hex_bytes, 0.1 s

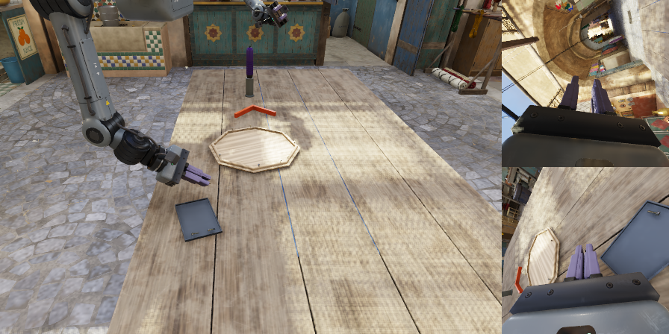R -125 519 745, 78 59 18, -21 53 -82, 6. L 118 184 1422, 4 -21 -98, 60 79 -14, 27. Base. Camera 595, 0 54 84, 100 -1 0

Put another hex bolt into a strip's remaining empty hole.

8097B68217E281D8E1FF8800800800800800800B7B800800800
